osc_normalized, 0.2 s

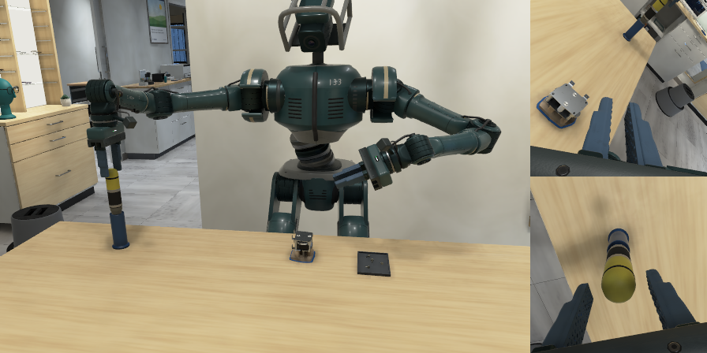R 491 -521 227, 0 0 -100, 100 0 0, 56. L 443 88 200, 8 -92 -38, -84 -27 47, 15. Base. Camera 1529 115 530, -94 -19 -28, -19 98 -3

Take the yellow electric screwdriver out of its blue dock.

[0.000, 0.005, -0.165, 0.000, 0.000, 0.000, -0.01, 0.000, 0.000, 0.000, 0.000, 0.000, 0.000, 0.73, 0.000, 0.000, 0.000]
